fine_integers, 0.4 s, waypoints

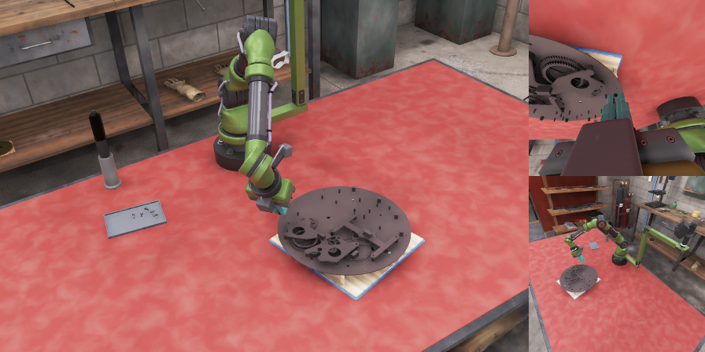R 361 -88 89, -28 39 -88, -80 -60 -1, 6. Camera 1238 -579 917, -72 37 -59, 50 87 -6
36137,-8801,8897,-25364,12684,6458,618

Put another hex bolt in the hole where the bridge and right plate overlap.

41989,-3633,8697,-30953,4884,-267,17
